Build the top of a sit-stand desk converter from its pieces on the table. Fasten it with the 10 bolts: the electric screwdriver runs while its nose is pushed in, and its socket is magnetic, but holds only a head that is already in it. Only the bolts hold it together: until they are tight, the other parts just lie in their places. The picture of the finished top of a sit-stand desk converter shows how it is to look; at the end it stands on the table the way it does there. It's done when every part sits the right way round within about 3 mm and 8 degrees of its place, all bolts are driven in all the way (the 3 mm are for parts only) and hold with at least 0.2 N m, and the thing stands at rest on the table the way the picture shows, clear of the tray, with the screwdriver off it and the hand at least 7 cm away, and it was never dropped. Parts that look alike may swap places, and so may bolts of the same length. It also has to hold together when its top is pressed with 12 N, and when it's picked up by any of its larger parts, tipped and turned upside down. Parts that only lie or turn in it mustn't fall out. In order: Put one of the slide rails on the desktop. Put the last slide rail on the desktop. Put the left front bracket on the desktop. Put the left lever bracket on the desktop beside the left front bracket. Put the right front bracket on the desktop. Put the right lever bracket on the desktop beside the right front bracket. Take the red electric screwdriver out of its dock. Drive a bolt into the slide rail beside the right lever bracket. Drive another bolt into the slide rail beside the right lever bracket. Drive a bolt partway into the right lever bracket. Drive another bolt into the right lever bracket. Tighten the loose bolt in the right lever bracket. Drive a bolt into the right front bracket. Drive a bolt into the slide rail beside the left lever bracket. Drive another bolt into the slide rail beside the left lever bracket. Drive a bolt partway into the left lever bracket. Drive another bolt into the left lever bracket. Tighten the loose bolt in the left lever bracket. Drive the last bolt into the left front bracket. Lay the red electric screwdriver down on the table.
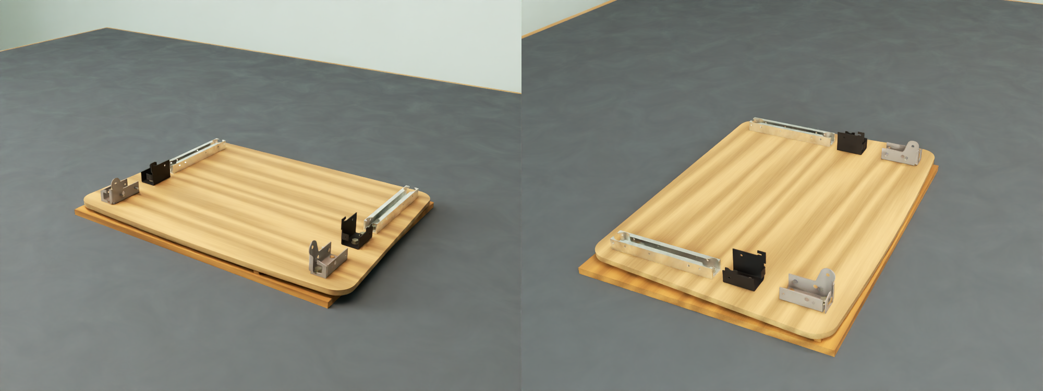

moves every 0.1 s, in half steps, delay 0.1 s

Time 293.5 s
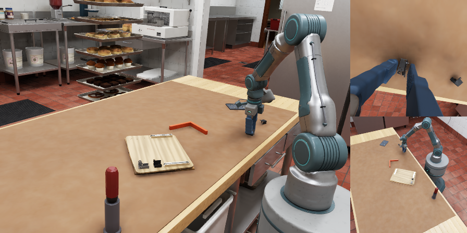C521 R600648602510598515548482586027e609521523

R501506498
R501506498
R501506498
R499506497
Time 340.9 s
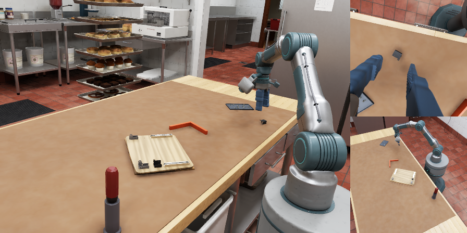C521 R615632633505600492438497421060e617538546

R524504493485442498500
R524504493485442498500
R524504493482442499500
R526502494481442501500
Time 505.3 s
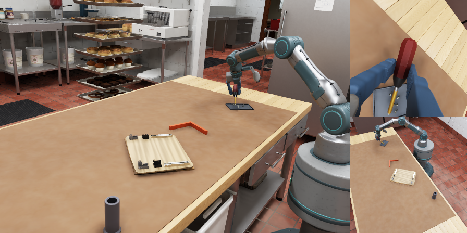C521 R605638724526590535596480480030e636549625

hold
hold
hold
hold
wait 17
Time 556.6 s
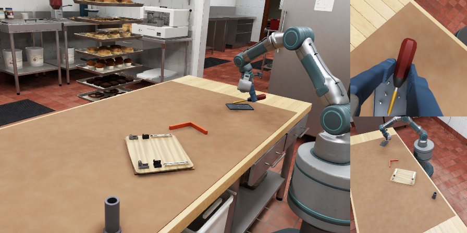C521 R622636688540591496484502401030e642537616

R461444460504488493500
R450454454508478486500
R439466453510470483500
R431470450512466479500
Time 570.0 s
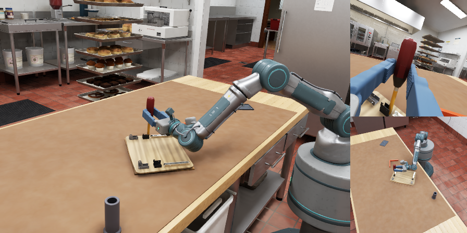C521 R480616565437484576577499564030e591562533

R502496522477500503500
R491494520479500493500
R482492513486498483500
R478490502497498480500
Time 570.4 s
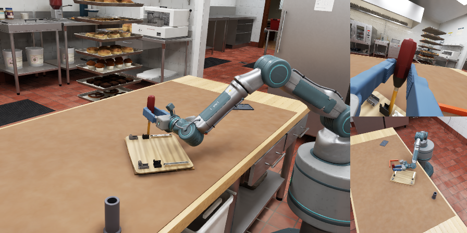C521 R479617570437496577577506563030e592559535

R484490489510498483500
R490492481517500489500
R505492487513500505500
R520494497504500518500
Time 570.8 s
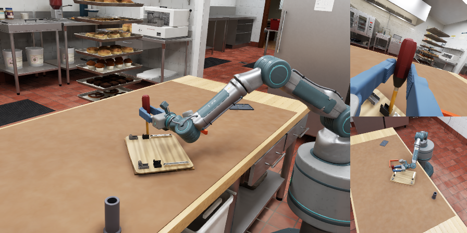C521 R476616567436496577577494563030e592560534

R519494504500498516500
R511494501
hold
hold
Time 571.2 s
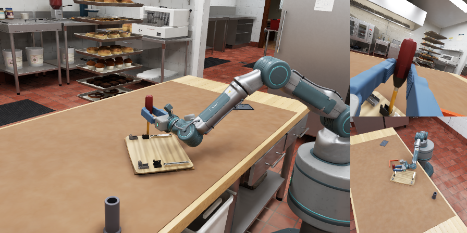C521 R478615567436492576577499564030e592560534

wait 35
R502490501
R502484501
R503482502
R506488501
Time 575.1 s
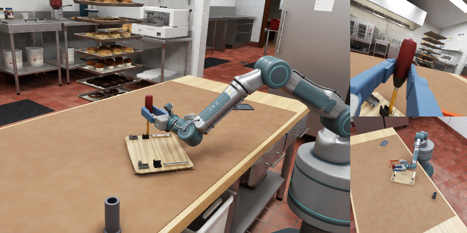C521 R478614567436492576577499564030e592559534

R511492504
R515492506
R519492506
R521496507
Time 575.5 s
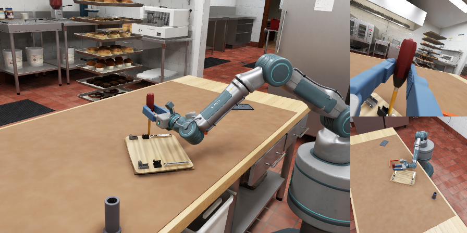C521 R480613568436492576577499564030e593557534

R516502504499502502500
R510508503
R504510500
R504508500500500500500
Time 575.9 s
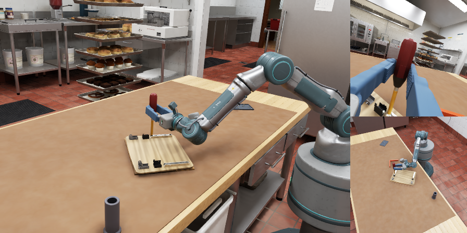C521 R483614569436492577577500564030e594556535

R503504499
R503502499
R502506501
R504508500
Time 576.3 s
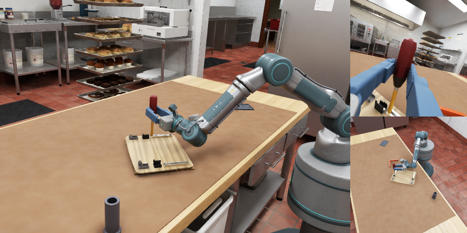C521 R483615569437492577577500564030e593557534

hold
R503506499
hold
hold
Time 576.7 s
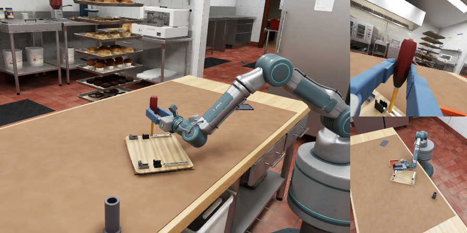C521 R483616569437491577577500564030e593558534

hold
hold
hold
R504504500
R504506500
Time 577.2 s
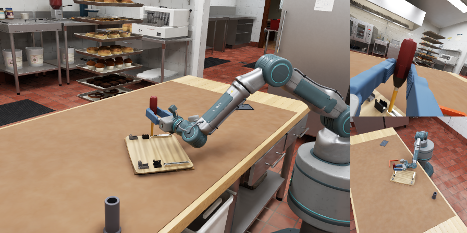C521 R483616569437491577577500564030e593558534

hold
R502506501
hold
R503502499
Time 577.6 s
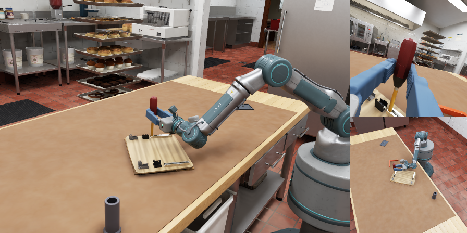C521 R483617569436491577577500564030e593558534

R505504498
hold
R504506500
hold
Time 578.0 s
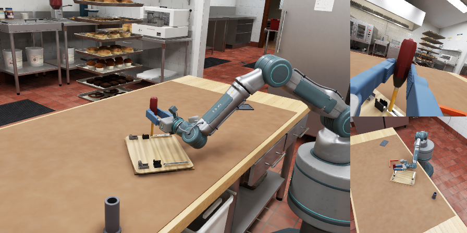C521 R483617569436491577577500564030e593558534

hold
hold
R503506499
hold
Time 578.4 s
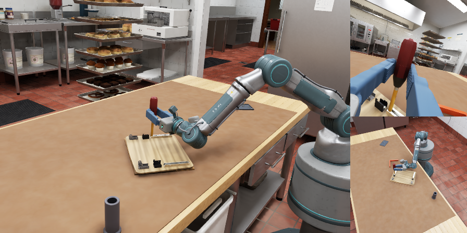C521 R483617569437491577577500564030e593558534

hold
hold
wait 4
R503504499
R503500499
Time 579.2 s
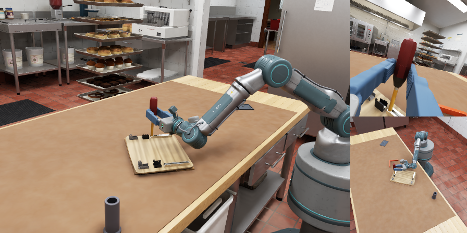C521 R483617569437491577577500564030e593559534

R504496497500500500500
R509494489508500507500
R515494485512500511500
R514496499499500513500
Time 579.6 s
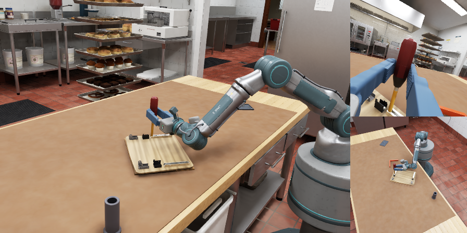C521 R484617567437486576577499564030e592559534

R512496516483498509500
R501498523477498501500
R491496520478500490500
R483494511490500481500
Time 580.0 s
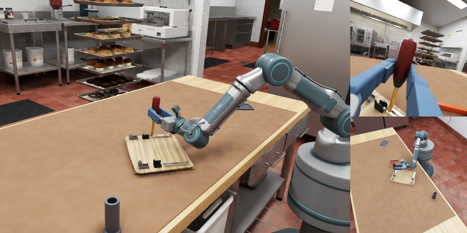C521 R485617570437492577577508564030e593557535

R480492498500498479500
R484490487511498484500
R493488480518500492500
R510492487512500507500
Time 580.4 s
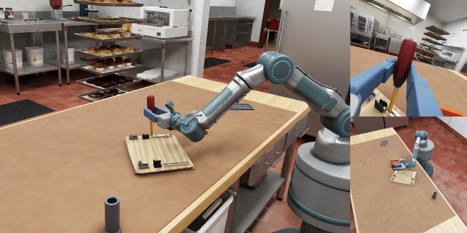C521 R480616570436499577577495564030e594555536

R520494497502500517500
R518494501497498514500
R509494500499500506500
hold
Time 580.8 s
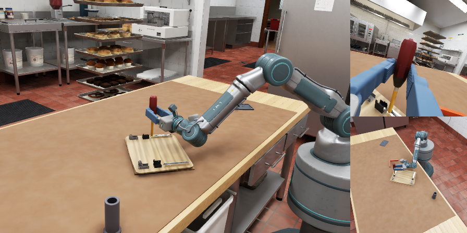C521 R483616568436492576577499564030e594557534

hold
hold
hold
hold
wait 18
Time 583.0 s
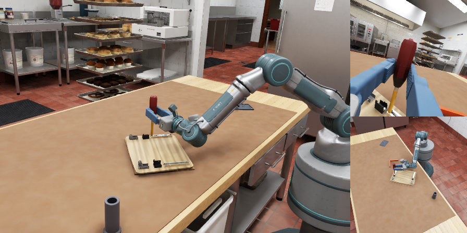C521 R483616568436492577577499564030e593557534

hold
hold
hold
hold
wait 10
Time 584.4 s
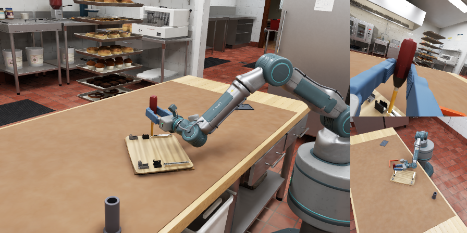C521 R483616568436492577577499564030e593557534

hold
hold
hold
hold
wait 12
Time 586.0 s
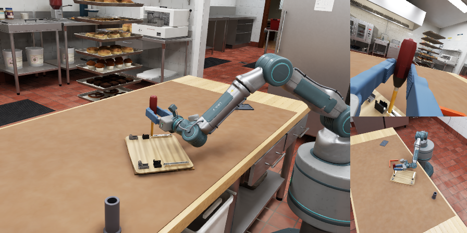C521 R483616568436492577577499564030e593557534

hold
hold
hold
hold
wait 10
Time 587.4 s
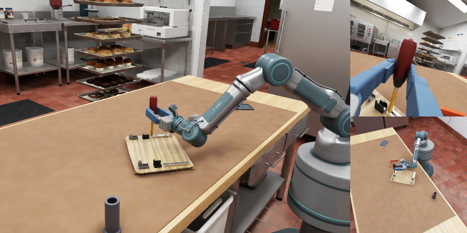C521 R483616568436492577577499564030e593557534

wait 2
R503486502
R505474503497500501500
R508456507
R515450518496504503500
R530454537488510505500
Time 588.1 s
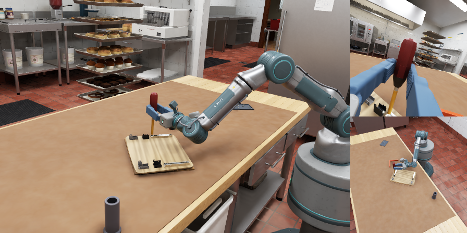C521 R483611569436492577577500564030e595554535

R549470557479518509500
R569486577468528516500
R583504590462538520500
R594516591458542522500
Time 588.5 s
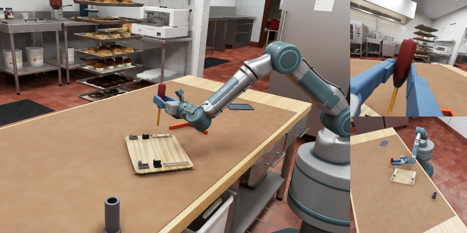C521 R493605580447500585584514553030e601545539

R597524584459544525500
R601528577461546529500
R601530570463546530500
R603534562463548530500
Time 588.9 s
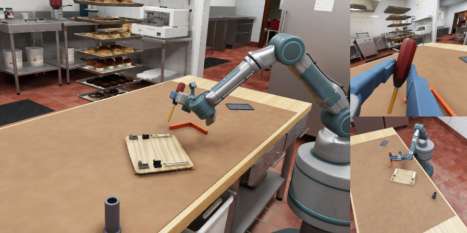C521 R513611598473519594589541517030e605539545

R601534554465548531500
R593534543469546531500
R589536534472546530500
R588536526474550531500
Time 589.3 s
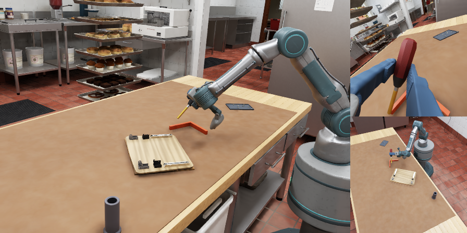C521 R533618610497540592576560476030e610534552

R587538521473552533500
R579538514474552534500
R575538510474554534500
R566534505476556535500
